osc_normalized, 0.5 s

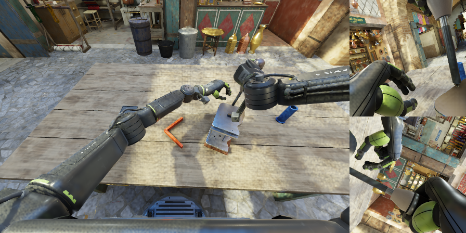R 516 -304 291, 50 -80 -32, 85 53 1, 0, tips 15 41 123, 21 49 124, 6 44 123, -12 47 121, -28 47 108. L 588 -262 143, 6 -75 -66, -51 55 -66, 13, tips 15 -33 125, 24 -60 126, 6 -61 125, -10 -41 66, -21 -39 59. Base. Head 0 50. Camera 99 -2 560, 64 0 -77, 0 -100 0

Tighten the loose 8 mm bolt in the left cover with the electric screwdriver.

[0.000, 0.000, -0.003, 0.000, 0.000, 0.000, 1.00, 0.000, 0.000, 0.000, -0.004, -0.008, -0.007, 0.000, 0.000, 0.000, 0.000, 0.000, 0.000, 0.014, 0.014, 0.009, 0.000, -0.001, -0.002, 0.000, 0.000, 0.000, 0.74, 0.000, 0.000, 0.000, 0.000, 0.000, 0.000, 0.000, 0.000, 0.000, 0.000, 0.000, 0.000, 0.000, 0.000, 0.000, 0.000, 0.000, 0.000, 0.000, 0.000]
